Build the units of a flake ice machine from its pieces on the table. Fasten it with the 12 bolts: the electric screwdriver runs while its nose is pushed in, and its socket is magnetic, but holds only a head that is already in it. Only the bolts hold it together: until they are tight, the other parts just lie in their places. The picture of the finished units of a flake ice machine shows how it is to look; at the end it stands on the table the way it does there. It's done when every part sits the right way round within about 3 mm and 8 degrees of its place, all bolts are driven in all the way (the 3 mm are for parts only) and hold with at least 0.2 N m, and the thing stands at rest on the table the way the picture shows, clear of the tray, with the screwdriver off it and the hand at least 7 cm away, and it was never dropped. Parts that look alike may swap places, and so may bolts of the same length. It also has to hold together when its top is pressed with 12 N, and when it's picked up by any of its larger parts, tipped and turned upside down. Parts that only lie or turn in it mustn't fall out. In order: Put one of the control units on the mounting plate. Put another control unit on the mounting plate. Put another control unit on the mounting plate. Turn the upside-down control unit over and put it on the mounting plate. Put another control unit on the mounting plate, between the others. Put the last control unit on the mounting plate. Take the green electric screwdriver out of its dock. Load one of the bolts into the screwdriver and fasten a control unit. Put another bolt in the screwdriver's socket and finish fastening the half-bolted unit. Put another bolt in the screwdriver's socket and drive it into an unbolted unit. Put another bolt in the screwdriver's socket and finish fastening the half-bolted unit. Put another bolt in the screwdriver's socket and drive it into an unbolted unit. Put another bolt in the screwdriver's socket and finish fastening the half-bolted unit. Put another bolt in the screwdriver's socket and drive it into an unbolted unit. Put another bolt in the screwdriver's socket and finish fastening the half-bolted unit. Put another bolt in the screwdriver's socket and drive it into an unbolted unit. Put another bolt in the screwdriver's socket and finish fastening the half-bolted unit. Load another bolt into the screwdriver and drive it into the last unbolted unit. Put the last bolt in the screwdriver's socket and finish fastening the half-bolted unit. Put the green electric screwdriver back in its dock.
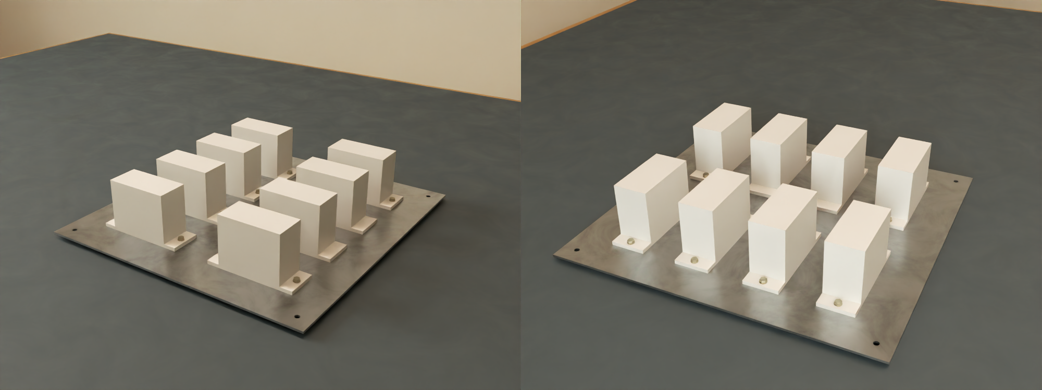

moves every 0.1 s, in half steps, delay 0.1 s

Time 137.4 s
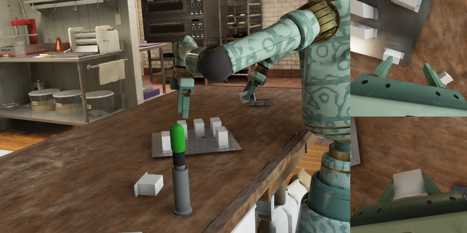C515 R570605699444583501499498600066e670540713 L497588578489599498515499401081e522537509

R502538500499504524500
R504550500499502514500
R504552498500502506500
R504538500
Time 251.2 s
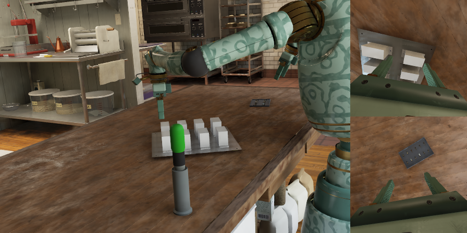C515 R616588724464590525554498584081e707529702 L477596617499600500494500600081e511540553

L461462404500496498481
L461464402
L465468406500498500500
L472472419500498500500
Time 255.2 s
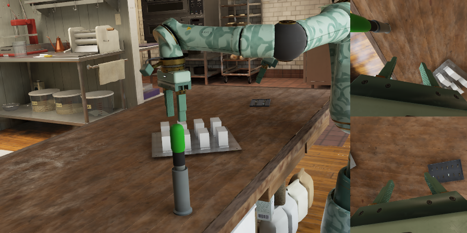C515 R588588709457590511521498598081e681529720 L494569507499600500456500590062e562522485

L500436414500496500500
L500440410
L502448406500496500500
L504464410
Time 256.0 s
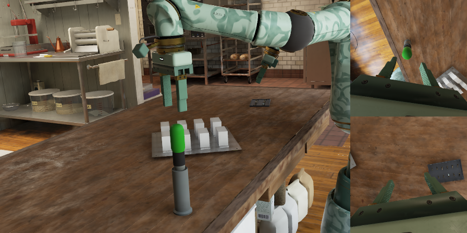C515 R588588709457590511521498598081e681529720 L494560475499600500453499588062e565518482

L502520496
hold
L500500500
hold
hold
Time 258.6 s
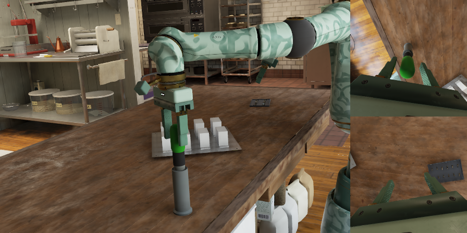C515 R588588709457590511521498598081e681529720 L494579475500600500452500588062e565522482

L502520500
L502512500
L502510500
L502508500
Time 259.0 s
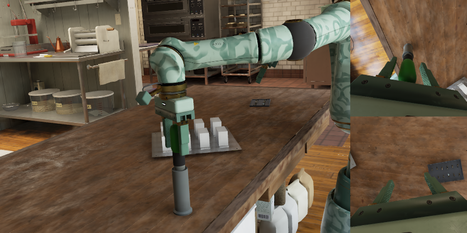C515 R588588709457590511521498598081e681529720 L494583475499600500452500588062e565523482

L502506500
hold
hold
L500498500500500500460
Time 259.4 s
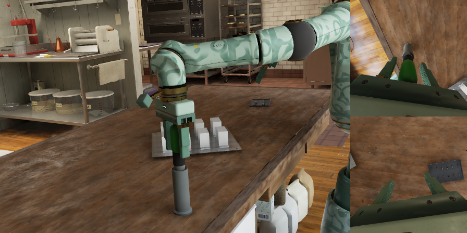C515 R588588709457590511521498598081e681529720 L494585475499600500452500588062e566523482

L500500500500500500460
L500500500500500500460
hold
hold
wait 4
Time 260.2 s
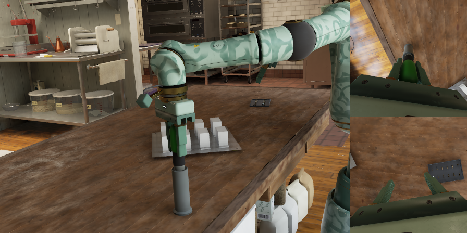C515 R588588709457590511521498598081e681529720 L494584475500600499452501588034e565523482

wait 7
L500498502
L500480500
L502458500
L502428498
L502410500
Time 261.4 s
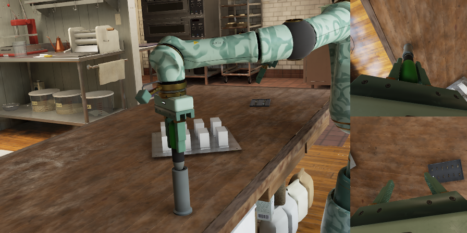C515 R588588709458590511521498598081e681529720 L494581475499600500453500588034e566522482

L500406498
L500412498
L500424500
L502436500
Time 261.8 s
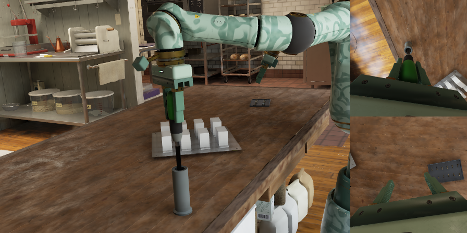C515 R588588709458590511521498598081e681529720 L494562475499600500453500588034e565519482

L502452500
L502466500
L502480500
hold
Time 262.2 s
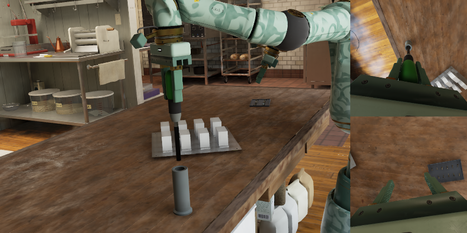C515 R588588709458590511521498598081e681529720 L494552475499600500453500588034e562518485

hold
hold
hold
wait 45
B504497500
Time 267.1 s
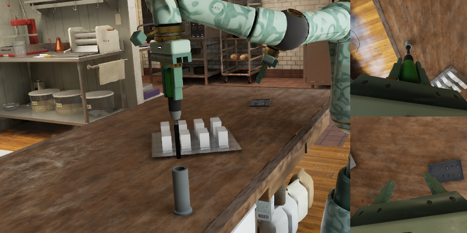C515 R588588709458590511521498598081e681529720 L494551475499600500453500588034e562517485

B509493500
B514489501
B519485501
B523483501
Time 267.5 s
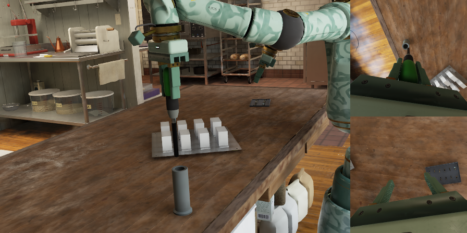C515 R586588714457590511521498598081e680529724 L492551479499600500452500588034e561517489

B525482501
B524481501
B523482501
B519485500
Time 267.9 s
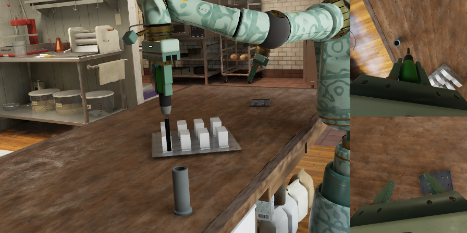C515 R580588728457590511521498598081e674529739 L487551493499600500452500588034e555517503

B515489500
B510493500
L502498498
hold
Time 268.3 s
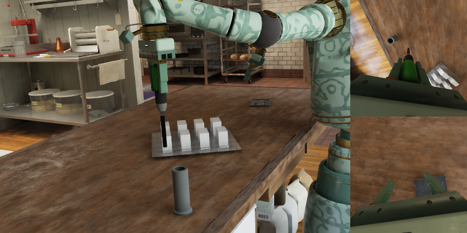C515 R578588733458590511521498598081e672529743 L485551498499600499452500588034e553517508

hold
hold
hold
hold
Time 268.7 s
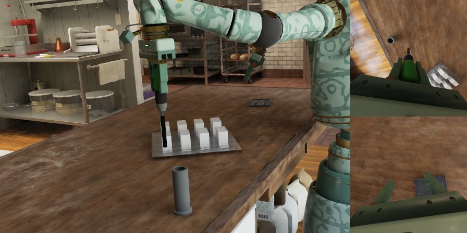C515 R578588733457590511521498598081e672529744 L485551498499600500452500588034e553517508

hold
hold
hold
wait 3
R504500502 L502494504
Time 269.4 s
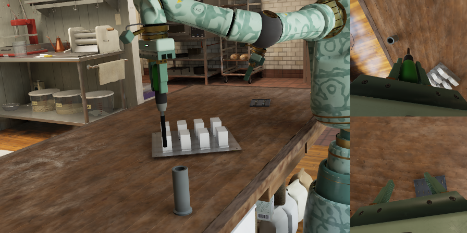C515 R578588733457590511521498598081e672529744 L485551498499600500452500588034e553517508

R517502511500500498500 L505478514500502500500
R529504521500500494500 L509464530500504500500
R541508528497502484500 L519464559500506500500
R549512530493504474500 L526474583500508500500
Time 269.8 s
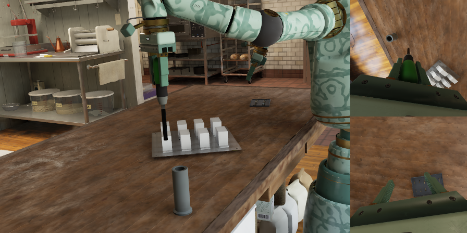C515 R582588736461591511521498598081e674529744 L486546502499600499454500589034e553517508

R552512532493506470500 L533486597500510500500
R554512531492506468460 L535494600502510498500
R551514530492504468460 L537500602502512498500
R547518528492504468460 L535502606502512498500
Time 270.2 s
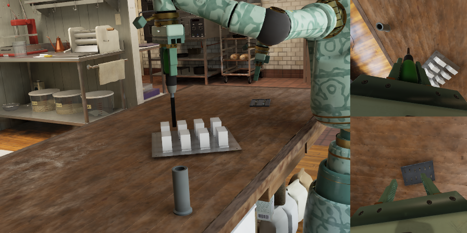C515 R593591742481598506524498597048e675527744 L493544522499600499460501592034e557516504

R541518522493504472469 L535506606502510498500
R533518516495502478500 L533508605502510498500
R523520513 L533510605502510500500
R514520509 L533508607502512500500
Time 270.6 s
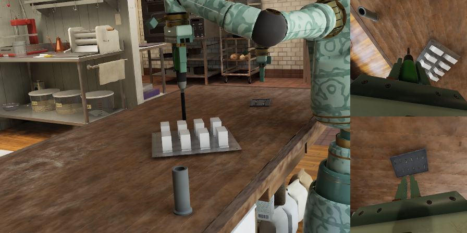C515 R601595746499600502526498597010e673527744 L500546545499600499468501595034e556517506

R508512506 L533506607502512500500
L531504605502510500500e466502540
L533506601500510500500
L535508598500510500500
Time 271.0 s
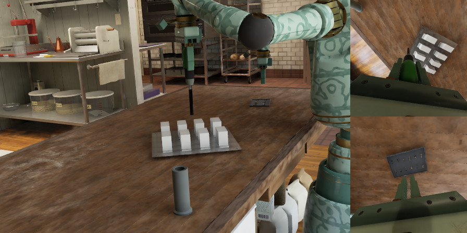C515 R603597747499600502526498597010e673527744 L507547567499600499475500597034e549519513

L535512598502510498500e464500548
L531512599502510498500
L527512601500512500500
L527512603500512502500
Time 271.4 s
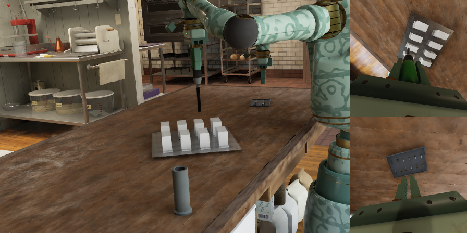C515 R603597747500600502526498597010e673528744 L513551588499600499483500598034e541519523

L529512601502510500500
L529512597502510500500
L524514585502508500500
L519512571502506500500
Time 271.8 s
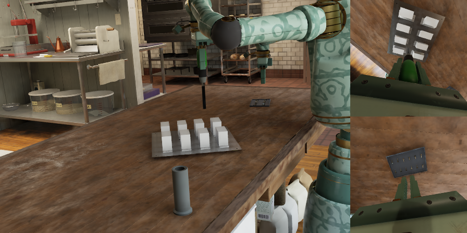C515 R603597747500600502526498597010e673528744 L519554609499600499491500600034e534520540

L514506551502506500500
L510500536
L507498518500502500500
L502498506
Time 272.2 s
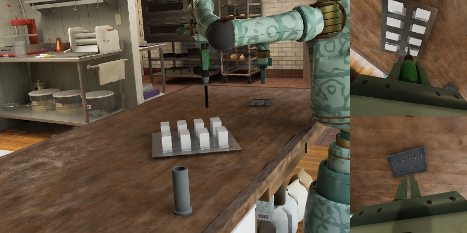C515 R603597747500600502526498597010e673528744 L522555619499600500494500600034e532521551

hold
hold
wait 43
R500502498
R492512496
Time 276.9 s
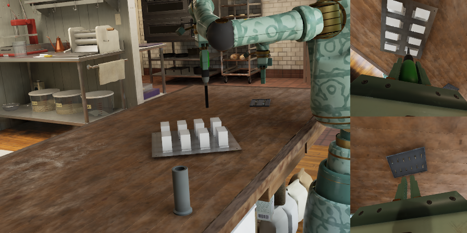C515 R603597747499600502526498597010e673528744 L522556619499600500494500600034e532521551

R482526495
R478544495500502498500
R476556493
R484558493
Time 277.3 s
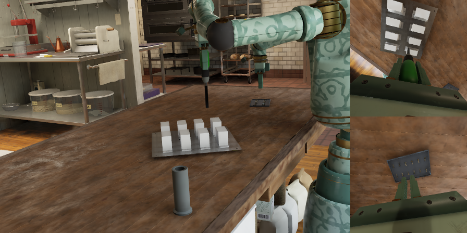C515 R599605746501600502527498596010e669531743 L522556619499600500494500600034e532521551

R492554494e482518493
R498542498
R498528498500502502500
R500514498
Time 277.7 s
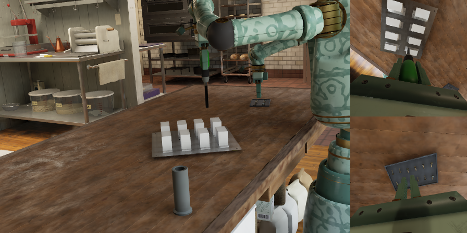C515 R597615746501600502527498596010e664535742 L522555619499600500494500600034e532521551

hold
hold
hold
hold
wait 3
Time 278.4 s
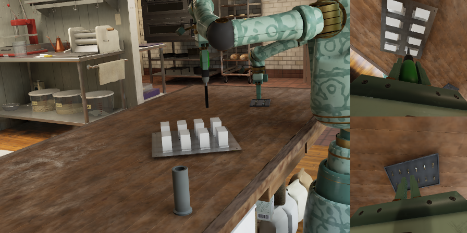C515 R597616745500600502528498596010e664536742 L522556619499600500494500600034e532521551

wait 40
R500500500
R498506500
R498510502
R498510502
R498508504
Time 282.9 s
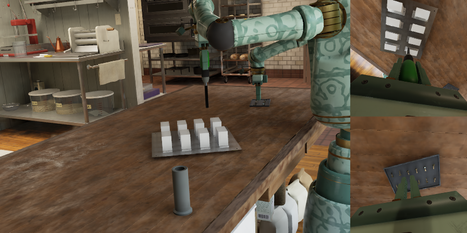C515 R596618746500600502528498596010e663537741 L522556619499600500494500600034e532521551

R498510502
R500510500
R500510498
R500508498
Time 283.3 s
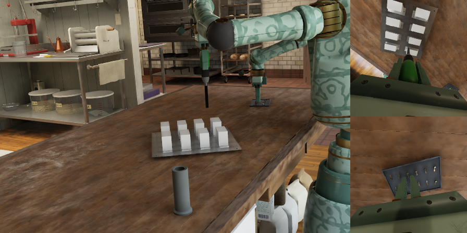C515 R596620746500600502527498596010e662538741 L522556619499600500494500600034e532521551

R500508500
R500506500
R502506500
R502504500
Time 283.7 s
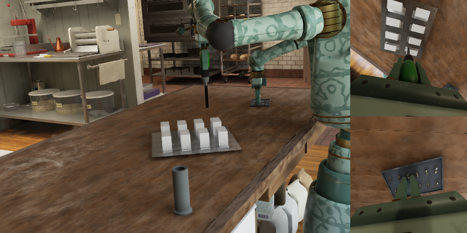C515 R595622746500600502528498596010e662539741 L522556619499600500494500600034e532521551

R502504500
hold
R500498500
hold
hold
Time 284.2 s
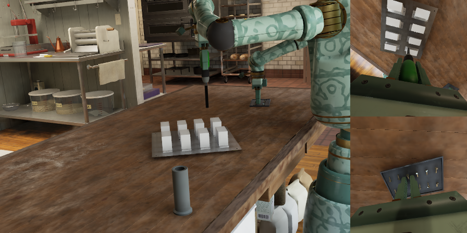C515 R596622746500600502528498596010e662539740 L522556619499600500494500600034e532521551

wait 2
R502500500
R502500500502500500503
R502498500502500500503
R502498500500500500495
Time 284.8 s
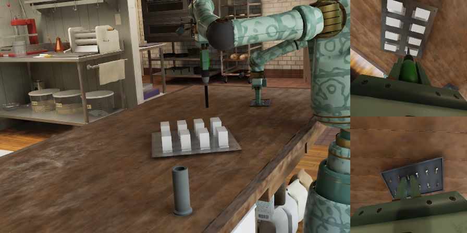C515 R596622746500600502528498596013e662539740 L522556619499600500494500600034e532521551

hold
R500500500
R498500500
R496498500
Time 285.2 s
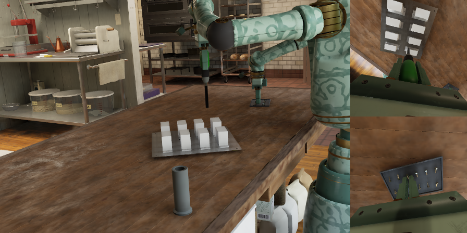C515 R596622746500600502528498596005e662539740 L522556619499600500494500600034e532521551

R494498502
R496498502
hold
R500498500500500500495
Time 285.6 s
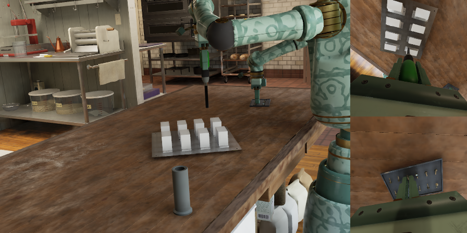C515 R595622747500600502528498596005e661539740 L522556619499600500494500600034e532521551

hold
hold
hold
hold
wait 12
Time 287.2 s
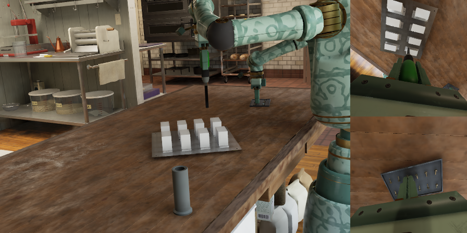C515 R595622747500600502528498596002e660539740 L522556619499600500494500600034e532521551

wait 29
R500496496500498502500 L502496502
R495482486500496504500 L505488512502504500500
R491466474502492508500 L507482522506510500500
R484460453503486514500 L510486534514518497500
R477462431503480520500 L514494541518524495500
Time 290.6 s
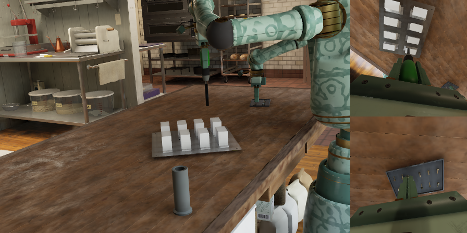C515 R593619744497600503525498597002e662538741 L522554622500600502498498600034e532521553

R470468419503476524500 L514502545518528493500
R468474415503474526500 L516506547520530493500
R468480413501474526500 L516508545520530493500
R468482409499474528500 L516508543520530491500
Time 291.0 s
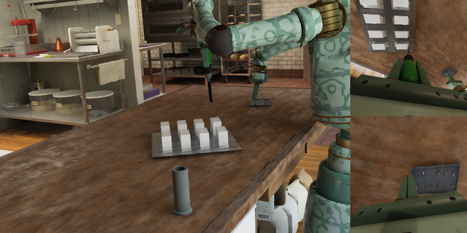C515 R586612726478597504506497600002e666538741 L526555633507598516520483597034e532529559

R464484410497474528500 L516512545520528489500
R464484412497472526500 L518516545518528489500
R464484412497472526500 L518518543517528487500
R464484410495474526500 L520516539517530487500e514542537
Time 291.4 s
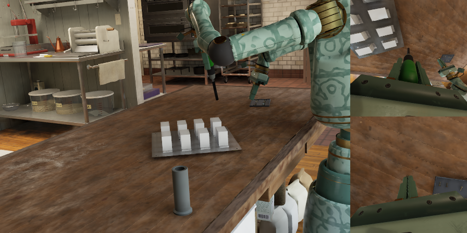C515 R578608707459591497486497599002e664542740 L529558642520595526538468587034e534538566

R466486410493474526500 L522516539515530485500
R466488412491474526500 L524516539515528485500
R466490410491474526500 L522516537513528485500
R466490410491474524500 L522518533511528483500
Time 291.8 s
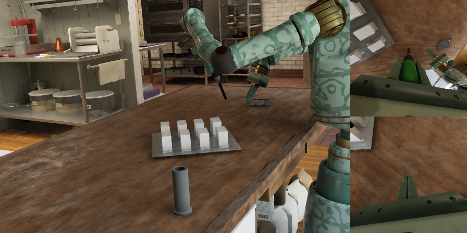C515 R571606691446583485470498595002e661547738 L533561650534589530549456575034e536543573

R470494421491478520500 L519518525511524485500
R473496435491482516500 L519518521509518488500
R478498451495488512500 L519518517504510494500
R480500467496494506500 L517518515
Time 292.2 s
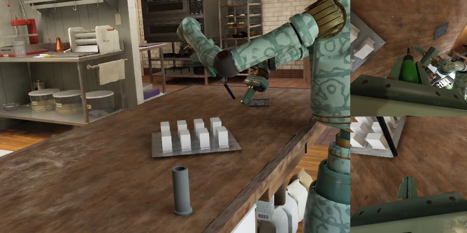C515 R564605674438573471455498589002e655553733 L537566656549582529556445561034e539547580

R489500484498498502500 L510510508500500500500
hold
hold
R500500500
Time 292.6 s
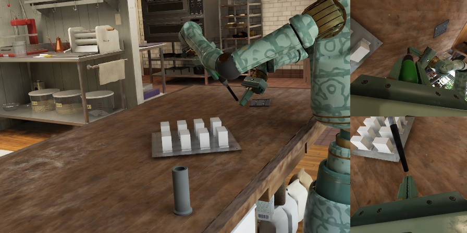C515 R561605669437570468453498588002e652555732 L539568658550582529557444560034e540549582

hold
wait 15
L502500500
L502504500502500498500
L504506500
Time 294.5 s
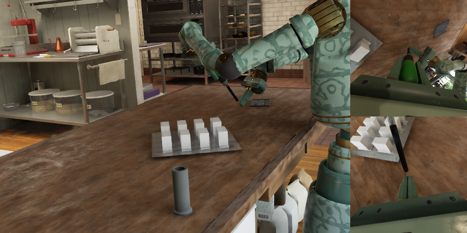C515 R561605669437570468453498588002e652555732 L539569658550582529557444560034e540549582

L504504500
R502498500 L504502502
L506500504
L506502504
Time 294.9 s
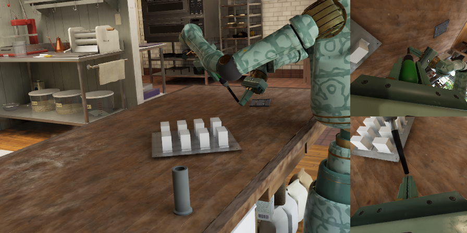C515 R561605670437570468453498588002e652555732 L540570658551581529556443560034e541550582

L506502502
L504502500
L504500500
L504502500
